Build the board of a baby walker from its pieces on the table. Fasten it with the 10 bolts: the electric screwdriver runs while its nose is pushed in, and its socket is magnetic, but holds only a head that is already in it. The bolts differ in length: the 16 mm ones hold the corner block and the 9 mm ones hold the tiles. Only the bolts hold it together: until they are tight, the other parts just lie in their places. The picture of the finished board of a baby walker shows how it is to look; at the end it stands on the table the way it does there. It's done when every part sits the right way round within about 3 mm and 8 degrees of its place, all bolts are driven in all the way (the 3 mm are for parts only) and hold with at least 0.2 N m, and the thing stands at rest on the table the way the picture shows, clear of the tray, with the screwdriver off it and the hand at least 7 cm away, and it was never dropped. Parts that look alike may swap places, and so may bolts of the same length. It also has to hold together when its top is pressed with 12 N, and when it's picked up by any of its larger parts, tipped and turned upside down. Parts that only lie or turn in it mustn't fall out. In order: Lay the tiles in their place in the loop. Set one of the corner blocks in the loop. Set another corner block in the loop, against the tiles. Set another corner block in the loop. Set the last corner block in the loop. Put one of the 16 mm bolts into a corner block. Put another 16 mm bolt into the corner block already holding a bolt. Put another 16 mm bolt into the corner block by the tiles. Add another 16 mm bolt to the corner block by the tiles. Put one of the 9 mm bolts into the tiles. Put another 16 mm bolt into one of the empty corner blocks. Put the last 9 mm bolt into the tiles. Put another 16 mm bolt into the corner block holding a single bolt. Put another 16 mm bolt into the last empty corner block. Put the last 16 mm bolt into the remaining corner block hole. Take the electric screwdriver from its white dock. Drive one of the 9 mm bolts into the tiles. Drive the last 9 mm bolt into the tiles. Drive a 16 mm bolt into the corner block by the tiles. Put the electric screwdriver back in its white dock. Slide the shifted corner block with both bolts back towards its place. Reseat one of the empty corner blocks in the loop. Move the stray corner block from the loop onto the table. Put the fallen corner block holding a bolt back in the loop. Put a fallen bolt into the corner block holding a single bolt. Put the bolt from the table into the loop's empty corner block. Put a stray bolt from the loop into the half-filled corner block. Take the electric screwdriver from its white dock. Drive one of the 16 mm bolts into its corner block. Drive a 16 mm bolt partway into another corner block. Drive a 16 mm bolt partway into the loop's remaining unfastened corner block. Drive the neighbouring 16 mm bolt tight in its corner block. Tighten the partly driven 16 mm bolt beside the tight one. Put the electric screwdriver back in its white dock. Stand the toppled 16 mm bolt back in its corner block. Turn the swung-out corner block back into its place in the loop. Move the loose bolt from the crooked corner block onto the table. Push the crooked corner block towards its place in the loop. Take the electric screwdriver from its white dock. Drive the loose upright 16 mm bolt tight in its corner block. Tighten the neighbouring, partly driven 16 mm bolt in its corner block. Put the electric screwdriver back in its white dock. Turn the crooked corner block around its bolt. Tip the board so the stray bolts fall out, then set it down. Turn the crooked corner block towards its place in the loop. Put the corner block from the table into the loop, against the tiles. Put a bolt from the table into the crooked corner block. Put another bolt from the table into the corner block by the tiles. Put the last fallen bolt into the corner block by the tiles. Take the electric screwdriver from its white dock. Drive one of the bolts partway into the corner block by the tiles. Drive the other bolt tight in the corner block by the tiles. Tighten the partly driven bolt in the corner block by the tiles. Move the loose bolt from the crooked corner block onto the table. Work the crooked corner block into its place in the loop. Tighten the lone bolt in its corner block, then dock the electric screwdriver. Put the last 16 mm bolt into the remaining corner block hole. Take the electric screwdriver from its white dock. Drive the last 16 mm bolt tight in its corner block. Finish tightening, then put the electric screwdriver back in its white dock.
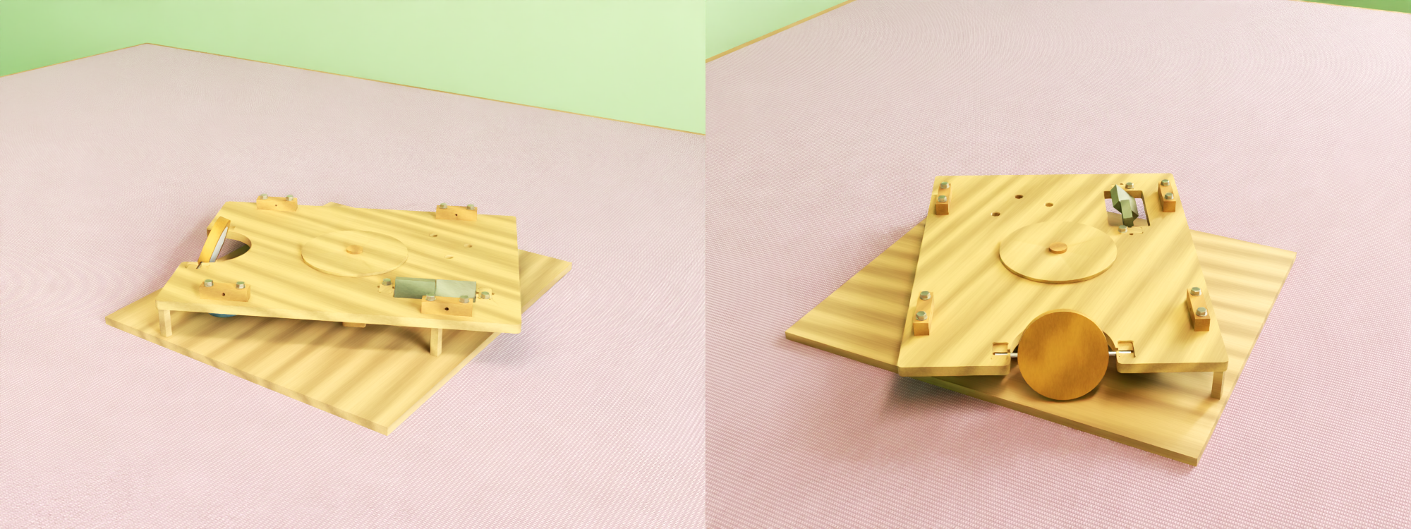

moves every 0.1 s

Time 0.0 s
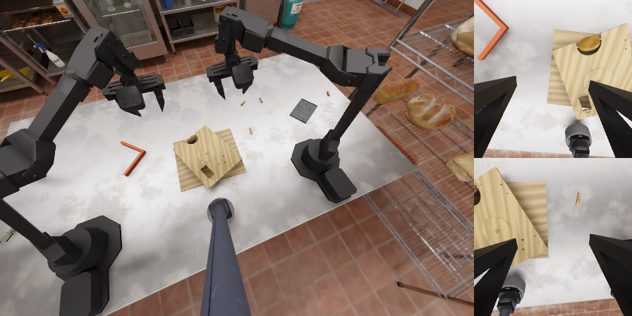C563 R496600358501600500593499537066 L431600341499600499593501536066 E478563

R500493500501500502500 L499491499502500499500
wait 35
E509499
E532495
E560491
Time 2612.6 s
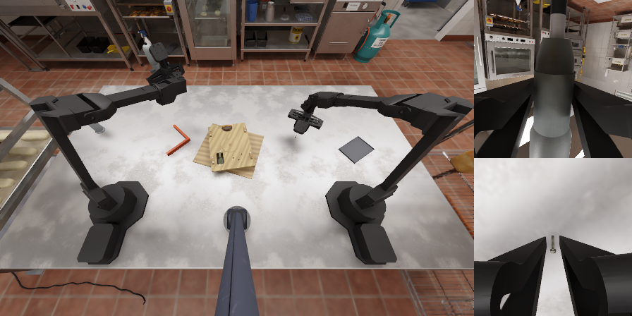C560 R574663375499600504588503453012 L409603415433514573427503432029 E500560

L431474497505485499500
L430474495505485499500
L430475492505485499500
L430475488505485499500
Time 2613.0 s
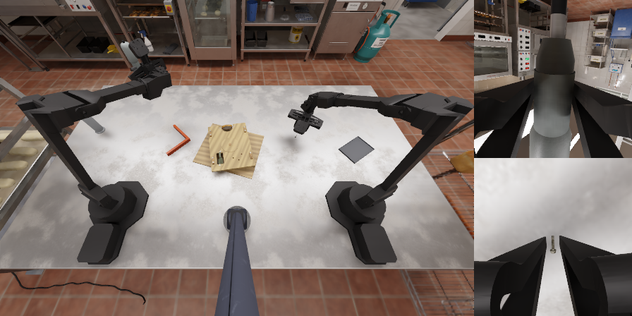C560 R574663375499600504588503453012 L388602415422514561438503421029 E500560

L430475485505485499500
L431475483505485499500
L433476480505485500500
L434477477505485500500
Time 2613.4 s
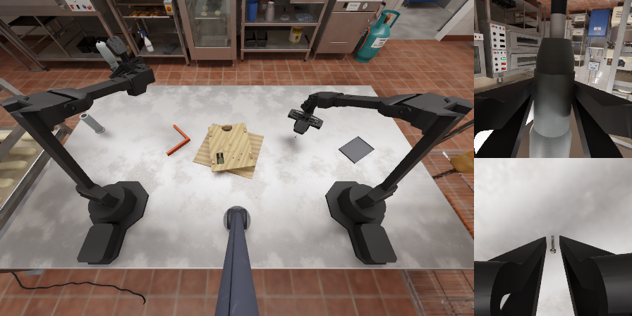C560 R574663375499600504588503453012 L366601412413514548452503412029 E500560

L436478474505485500500
L438478472505486500500
L439479469505485501500
L440479466505485501500
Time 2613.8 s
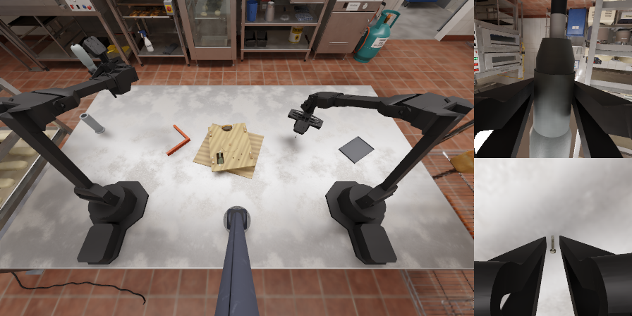C560 R574663375499600504588503453012 L346601405407514533467503406029 E500560

L441479463505485501500
L442477461505485501500
L444477458505485502500
L447479457505485502500
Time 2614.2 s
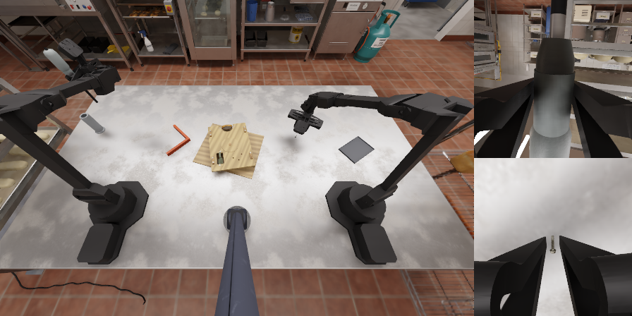C560 R574663375499600504588503453012 L328600395403514518482503402029 E500560

L454486460503486502500
L462496467502488502500
L474502477501492502500
L485505487
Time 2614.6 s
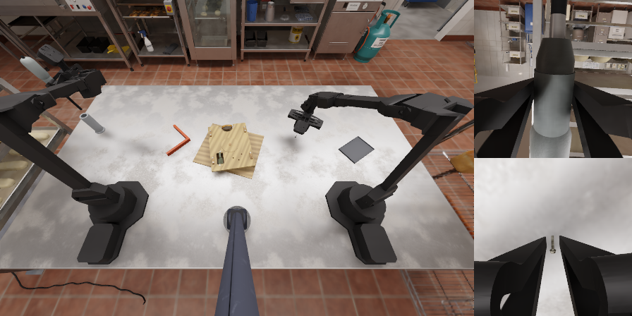C560 R574663375499600504588503453012 L314602384401514504497502400029 E500560

L494504495
hold
hold
hold
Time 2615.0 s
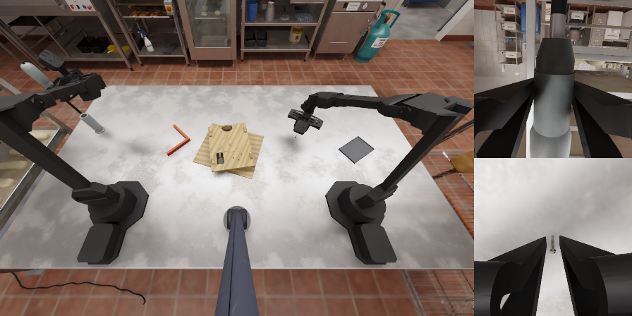C560 R574663375499600504588503453012 L313605383401514502498502400029 E500560

hold
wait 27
R499500501 L499495501
R499502500 L499500501
R498505500 L499510502502501501500
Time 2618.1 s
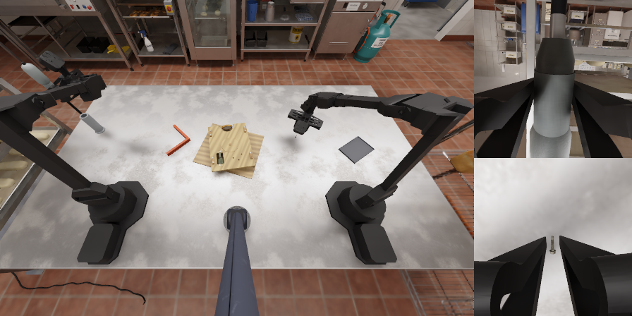C560 R574664375499600504588503452012 L313606383401514502498502400029 E500560

R497506500 L499521503
R497506500 L499530503
R498505500 L499536502
R499504501 L499538501
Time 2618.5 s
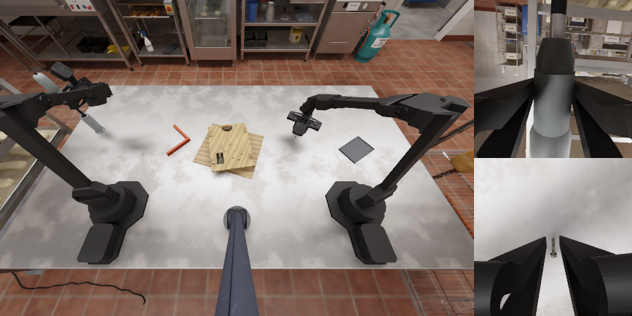C560 R574666375499600504588503452012 L313616383401515502498504400029 E500560

R500503501 L499537501
R500503501 L499532501500501501500
R500503501 L498526500
L498518500
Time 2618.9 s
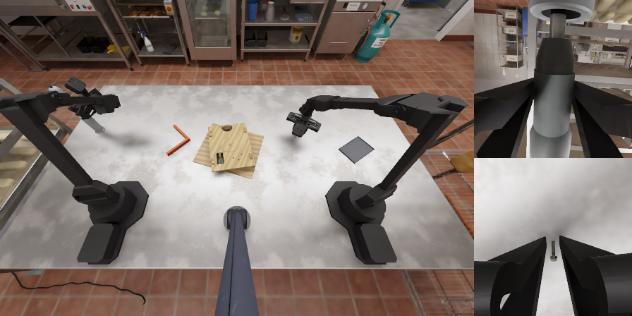C560 R574667375499600504588503452012 L313630383401515502498503400029 E500560

R500500501501500500488 L498512500
L498508501
L498506501
L498503501
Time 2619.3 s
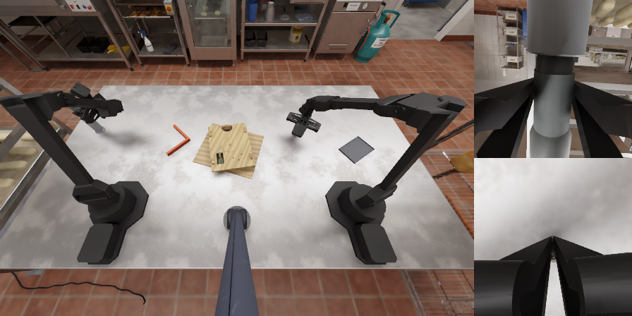C560 R574667375499600505588503453001 L313634382401515502498503400029 E500560

L499502501501500501500
hold
hold
hold
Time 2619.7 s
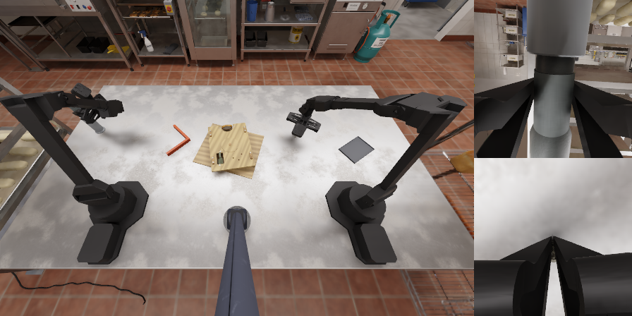C560 R574667375499600505588503453001 L313634383401514502498503400029 E500560

hold
hold
hold
hold
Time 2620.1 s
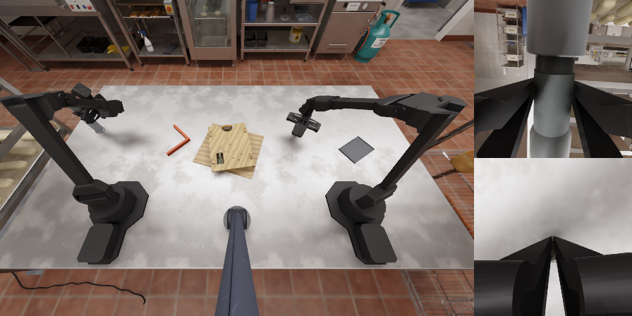C560 R574667375499600505588503453001 L313634383401514502498502400029 E500560

hold
hold
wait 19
L498502501502500500527
R500491502501500501500 L499498501
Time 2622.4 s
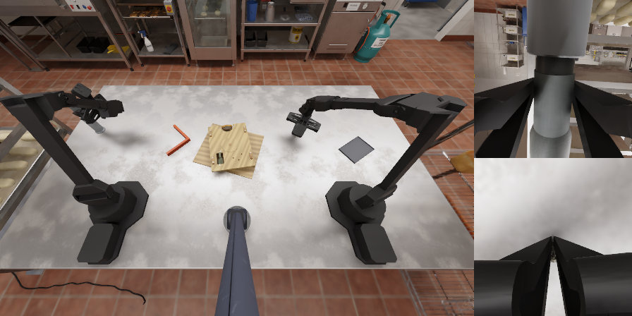C560 R574667375499600505588503453002 L313635383401514502498503400034 E500560

R497479505503500502500 L500490501
R493467505503501504500 L500486501502500501500
R486456505502502507500
R476458503499504511500
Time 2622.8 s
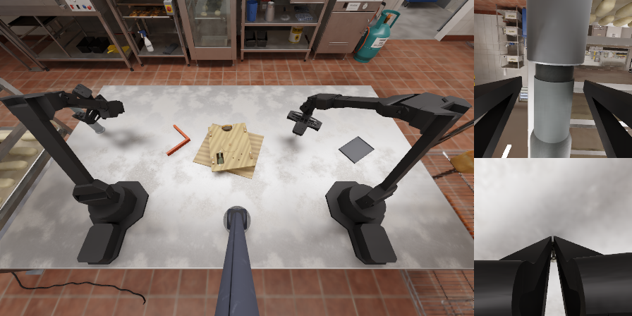C560 R573663374497600504587504452002 L313636382401514502498502400056 E500560

R466471498494505514500
R459481496491506517500 L505484501
R454487495490507519500 L511483500
R453490495490507520500 L523481502505501501500
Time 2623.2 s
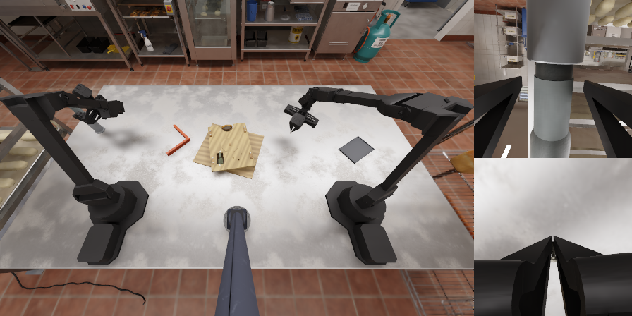C560 R562658372482598495583513445002 L314635382401514502498502400056 E500560

R452490496490508520500 L535482504506501499500
R452487499490507521500 L546486510508502496500
R452486501490507521500 L554489517511503493500
R453484503491507521500 L558497524514504489500
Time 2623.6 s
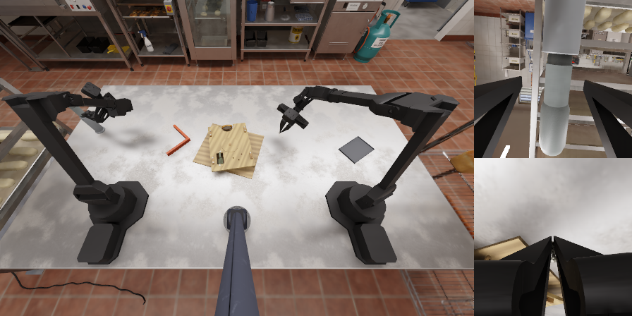C560 R548656370461591485574522437002 L326635385402518504496505400056 E500560

R453482504491508521500 L559504529515505486500
R453480505491508521500 L559510529516506483500
R453478505491508522500 L559512529515506481500
R455475507492508522500 L560512528515506480500
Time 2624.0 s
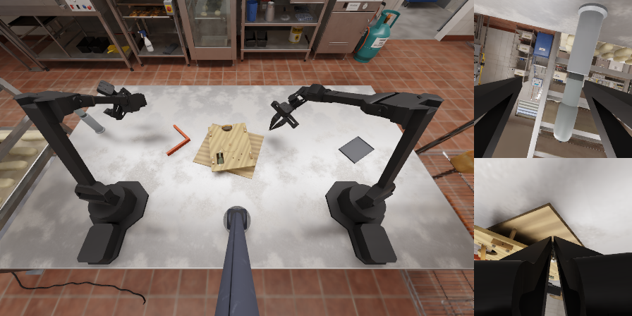C560 R535653371441578480563528427002 L345639393406533514493521403056 E500560

R457472508492508522500 L562510527514506480500
R460471510492508522500 L564508525514506480500
R463471512492507521500 L565506523513506480460
R468472513493507520500 L566504521513506480460
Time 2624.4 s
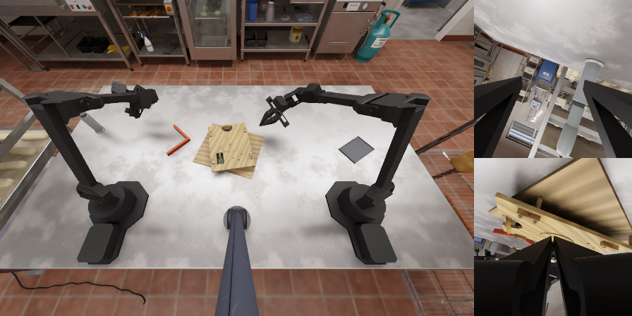C560 R523647373424561479549533419002 L364643400417549525493536407052 E500560

R471473513494507518500 L567502519512506480463
R476475512496506516500 L567500518511505480500
R480477511497505514500 L568499516511505480500
R484479509498503511500 L568498514510505480500
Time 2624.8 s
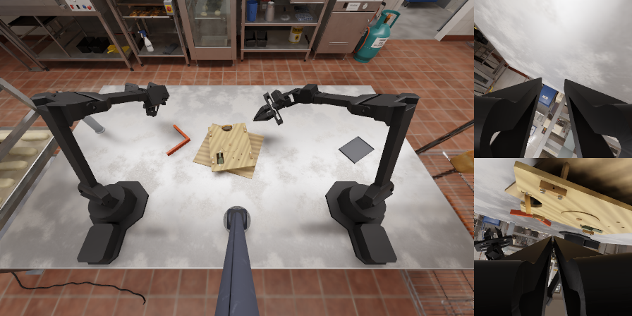C560 R516642376414546481537534414002 L385645405430562535497546411016 E500560

R487481508498503509500 L568498512510505480500
R490484506499502507500 L569496510509505480500
L570494507508505480500
L570492504507505480500
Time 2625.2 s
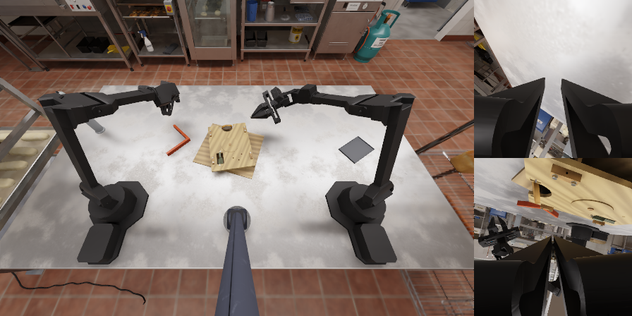C560 R513640378410540482533533411002 L406646407446572544503554416015 E500560

L570491502507505480500
L569490500507505479500
L569489498506504479500
L569487496505504480500
